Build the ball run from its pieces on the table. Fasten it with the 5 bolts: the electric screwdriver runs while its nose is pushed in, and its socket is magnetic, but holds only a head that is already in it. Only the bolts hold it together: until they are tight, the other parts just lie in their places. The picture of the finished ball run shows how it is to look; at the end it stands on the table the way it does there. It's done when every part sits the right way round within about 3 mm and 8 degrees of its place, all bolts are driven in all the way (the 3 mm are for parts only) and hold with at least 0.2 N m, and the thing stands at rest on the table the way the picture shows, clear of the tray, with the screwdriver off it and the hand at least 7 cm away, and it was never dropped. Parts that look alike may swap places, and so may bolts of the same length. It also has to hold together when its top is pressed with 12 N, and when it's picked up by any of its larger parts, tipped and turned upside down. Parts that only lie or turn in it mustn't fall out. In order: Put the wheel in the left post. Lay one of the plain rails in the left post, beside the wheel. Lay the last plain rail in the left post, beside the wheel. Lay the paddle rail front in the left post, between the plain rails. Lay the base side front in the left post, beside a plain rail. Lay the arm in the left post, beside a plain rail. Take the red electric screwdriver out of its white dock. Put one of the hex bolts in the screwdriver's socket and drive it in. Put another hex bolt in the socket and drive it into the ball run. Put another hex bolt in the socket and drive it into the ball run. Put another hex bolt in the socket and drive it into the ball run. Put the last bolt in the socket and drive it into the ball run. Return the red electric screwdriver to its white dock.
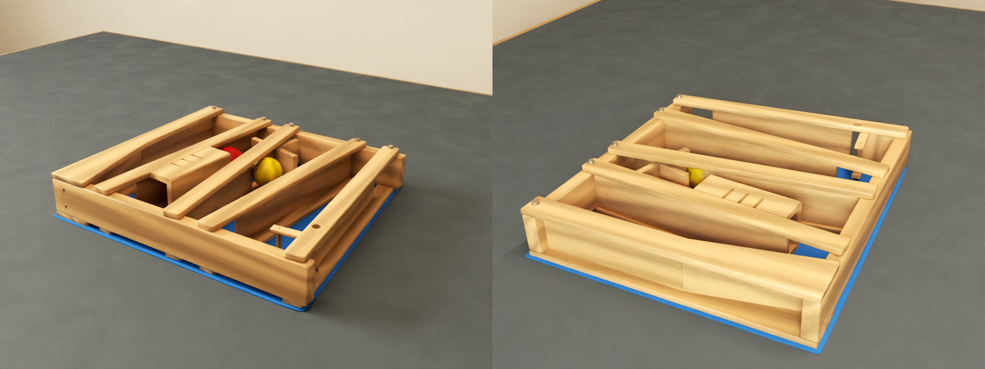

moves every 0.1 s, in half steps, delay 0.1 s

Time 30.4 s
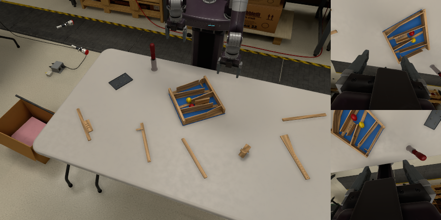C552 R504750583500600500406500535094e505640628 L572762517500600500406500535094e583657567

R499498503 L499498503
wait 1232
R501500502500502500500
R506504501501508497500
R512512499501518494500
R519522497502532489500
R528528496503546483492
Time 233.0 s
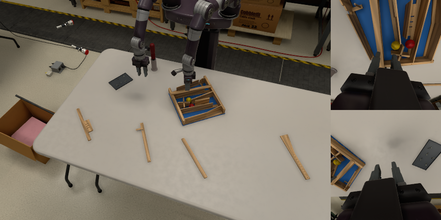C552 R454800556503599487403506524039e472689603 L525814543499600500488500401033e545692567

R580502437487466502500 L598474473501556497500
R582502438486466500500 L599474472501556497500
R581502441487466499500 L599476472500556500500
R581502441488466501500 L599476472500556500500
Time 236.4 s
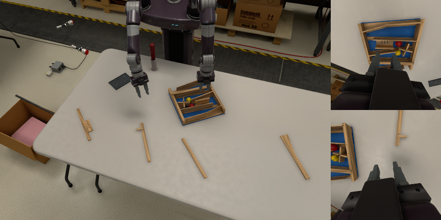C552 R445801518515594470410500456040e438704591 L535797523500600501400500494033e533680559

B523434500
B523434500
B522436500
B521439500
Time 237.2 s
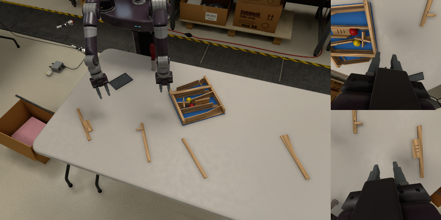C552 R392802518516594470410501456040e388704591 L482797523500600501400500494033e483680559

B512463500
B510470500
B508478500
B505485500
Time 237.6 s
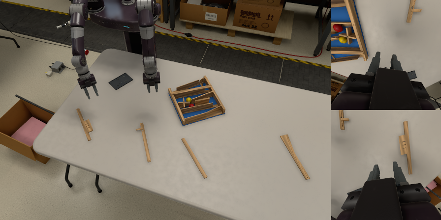C552 R376801518516594470410501456040e370704591 L466797522500600501400500494033e466680559

B502493500
hold
B500499500
B501498500
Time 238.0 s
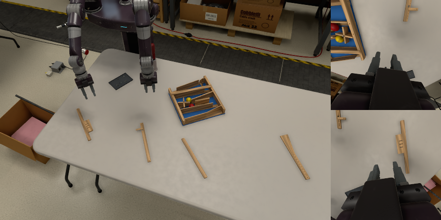C552 R373801518515594470410501456040e366704591 L463797523500600501400500494033e462680559

B501497500
B501497500
B502496500
B502494500
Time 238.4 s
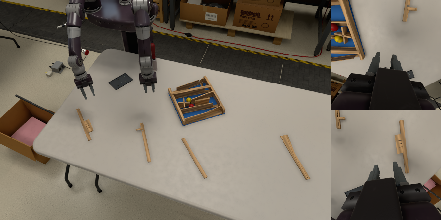C552 R372802518515594470410501456040e365704591 L462797522500600501400500494033e460680559

B502493500
B502493500
B503493500
B503492500
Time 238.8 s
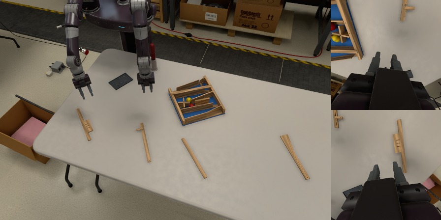C552 R368801518515594470410500456040e361704590 L458797522500600501400500494033e457680559

B503491500
B503491500
B503491500
B503490500
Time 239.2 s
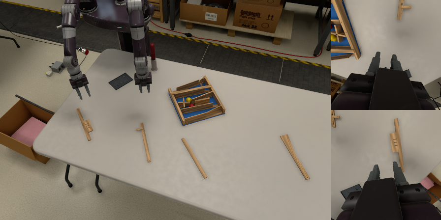C552 R364801518515594470410500456040e357704590 L454797522500600501400500494033e452680559

B503490500
B503490500
B504490500
B504490500
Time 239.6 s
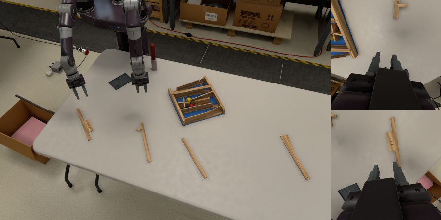C552 R359801518515594470410500456040e352704590 L450797522500600501400500494033e448680559

B503490500
B503490500
B503491500
B503491500
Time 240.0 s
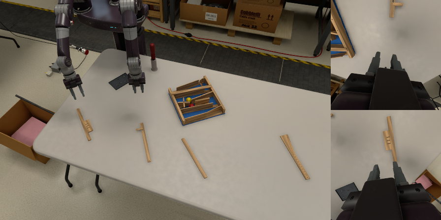C552 R355801518515594470410500456040e349704591 L446797522500600501400500494033e444680559

B503491500
B503492500
B503493500
B502494500
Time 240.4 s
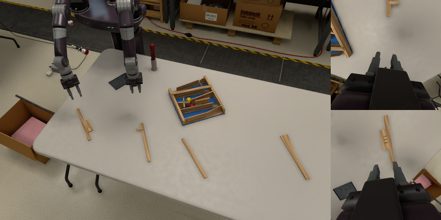C552 R351801518515594470410500456040e344704590 L441797522500600501400500494033e439680559

B502494500
B502495500
B501496500
B501497500
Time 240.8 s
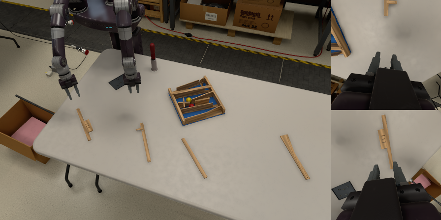C552 R349802518515594470410500456040e342704590 L439797522500600501400500494033e437680559

B501497500
hold
hold
hold
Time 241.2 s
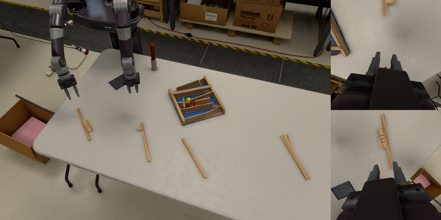C552 R348802518515594470410500456040e341704591 L438797522500600501400500494033e436680559

hold
hold
hold
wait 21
B497500500
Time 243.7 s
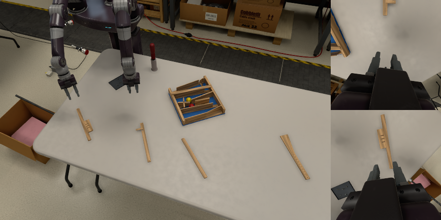C552 R348801518515594470410500456040e341704590 L438797522500600501400500494033e436680559

B489500500
B482500500
B483500500
hold
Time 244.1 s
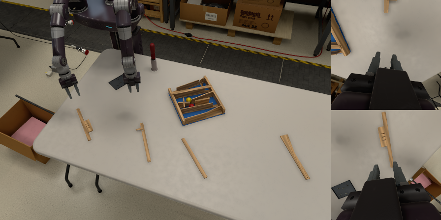C552 R350802523515594470410501456040e343703596 L440797527500600501400500494033e438679565

hold
hold
hold
hold
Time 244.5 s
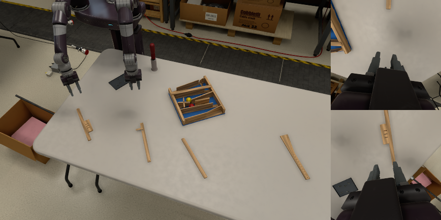C552 R350802524515594470410501456040e343704596 L440797528500600501400500494033e438680565

hold
hold
hold
hold
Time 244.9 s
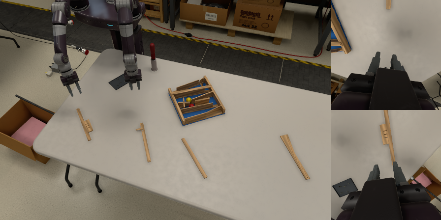C552 R350801525515594470410500456040e343704597 L441797529500600500400500494033e439680565

hold
hold
B500497500
B501491500
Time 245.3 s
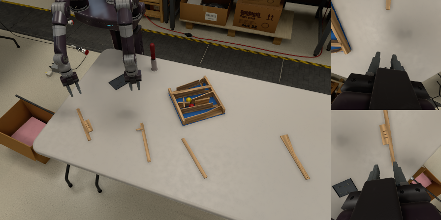C552 R350802524515594470410500456040e342704597 L440797528500600501400500494033e438680565

B502488500
B501492500
hold
hold
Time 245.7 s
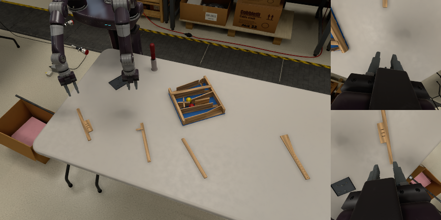C552 R346802525516594470410501456040e339704597 L436797529500600501400500494033e435680566

hold
hold
hold
hold
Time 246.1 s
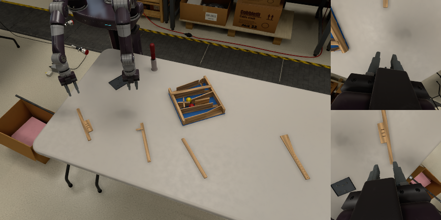C552 R347801525515594470410500456040e339704597 L437797529500600501400500494033e435680566

hold
hold
hold
hold
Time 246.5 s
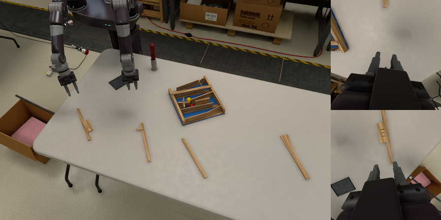C552 R346801525515594470410500456040e339704597 L437797529500600501400500494033e435680566

B502500500
B508500500
B514501500
B513501500
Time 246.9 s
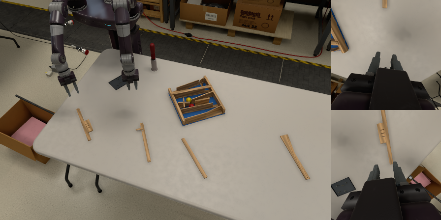C552 R346801523515594470410500456040e338704594 L436796528500600500400500494033e434680562

hold
hold
hold
hold
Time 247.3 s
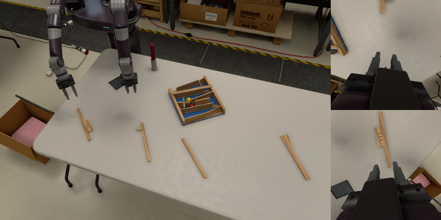C552 R345802520515594470410501456040e338703593 L435797524500600501400500494033e434679561

hold
hold
hold
hold
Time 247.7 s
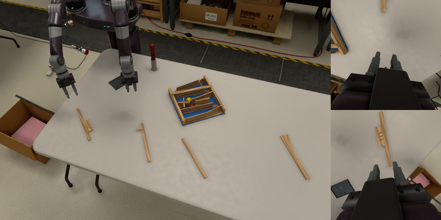C552 R345801520515594470410500456040e338704593 L435797525500600501400500494033e433680561

hold
hold
hold
R498506501 L498506501
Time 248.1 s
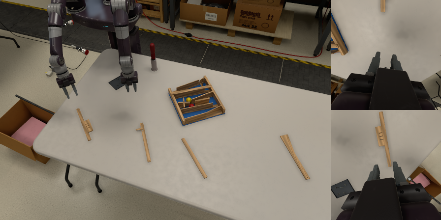C552 R345801521515594470410500456040e338704593 L436797525500600501400500494033e434680561

R498522501 L498522501e499526498
R499538503 L498536501e498542501
R499546503 L499544503e498550501
R499544503 L499544503e500550500
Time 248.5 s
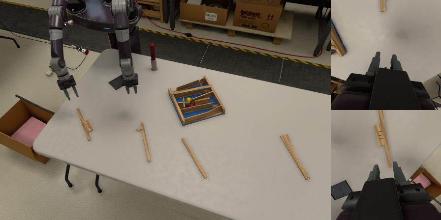C552 R345808520515594470410500456040e338712593 L435803524500600501400500494033e434687561

R498540504 L498542504
R498526501 L498528501e499532498
R498512501 L499512503
hold
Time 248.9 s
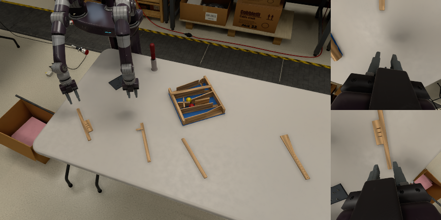C552 R345816520515594470410501456040e338718592 L435811525500600501400500494033e434694561

hold
hold
hold
hold
hold
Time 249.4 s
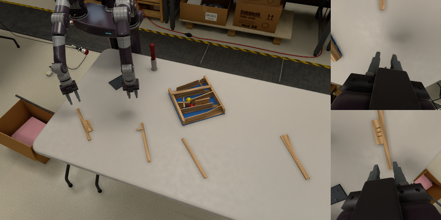C552 R345816520515594470410500456040e338718592 L435811525500600501400500494033e434694561

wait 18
R499504503
R500512500
R501526494
R501542490
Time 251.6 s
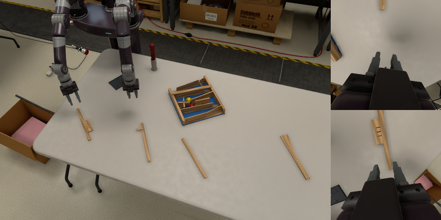C552 R345819520515594470410500456040e338721592 L436811525500600501400500494033e434694561

R500554486
R501562483
R502562484
R503558486496500501503
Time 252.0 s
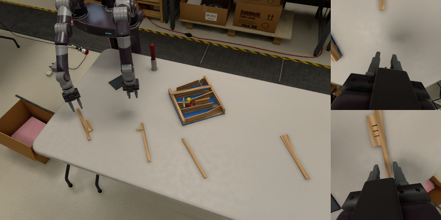C552 R346832516515594471410501456040e338737589 L435811525500600501400500494033e434694561

R504544488
R503532491497500499496
R502520496
R502510499498500501496
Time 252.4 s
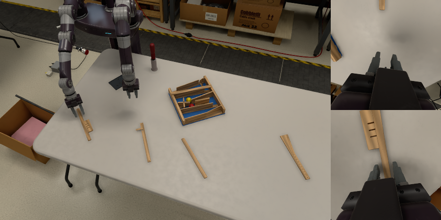C552 R347840513515594470410500455039e339746589 L436811525500600501400500494033e434694561

R500502500
R501502502499500498496
hold
R498504501
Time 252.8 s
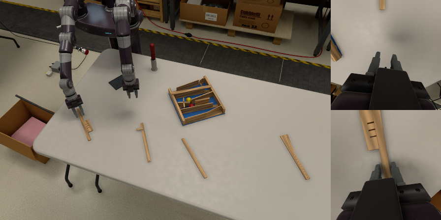C552 R347841513515594469410500456031e339749590 L436811525500600501400500494033e434694561

R498504501500500500496
hold
R501504502500500500496
hold
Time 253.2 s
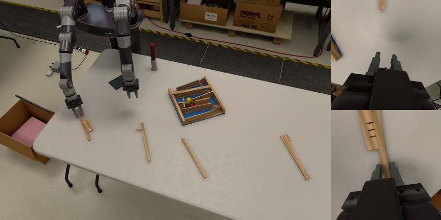C552 R347841513515594470410500456025e339749589 L435811525500600501400500494033e433694561

R501504502499500498496
hold
R502504503498500501496
hold
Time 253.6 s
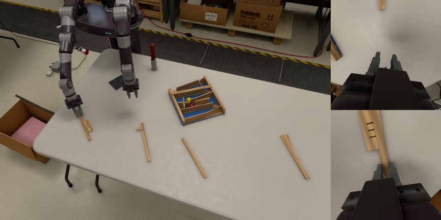C552 R346841513515594469410499456019e339749589 L435811525500600501400500494033e433694561

R502504503500500500496
hold
hold
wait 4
R502504503499500498490
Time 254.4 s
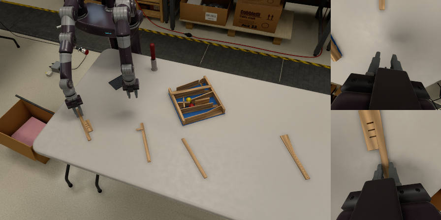C552 R347841513515594469410499456019e339749589 L435811525500600501400500494033e434694561

R502500503
R502498503
R501486504
R501472504500500500500
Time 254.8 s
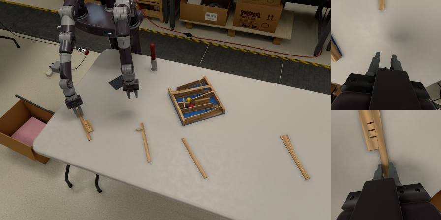C552 R347840513515594469410500456019e339747589 L436811524500600501400500494033e434694561

R492460510501496502500
R486454522502492503500
R474450537503484505500
R462452552506476508500
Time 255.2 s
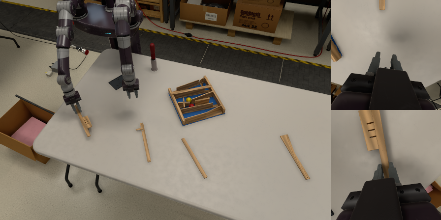C552 R345832516515594470412498452019e338739589 L436811525500600501400500494033e434694561

R452458565508470509500
R444466578508466509500
R441474585508462509500
R441478585510460508500
